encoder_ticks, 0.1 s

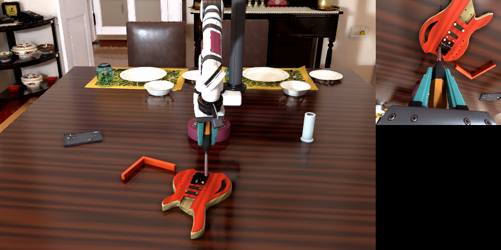R joints -1 36 87 -30 92 145, 372 -6 919, -33 -6 -94, 17 -99 0, 27. Camera 1430 4 1467, -90 -6 -42, -6 100 -1
2036,2459,3035,1704,3089,3701,27

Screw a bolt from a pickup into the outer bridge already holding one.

2036,2461,3037,1706,3084,3703,17
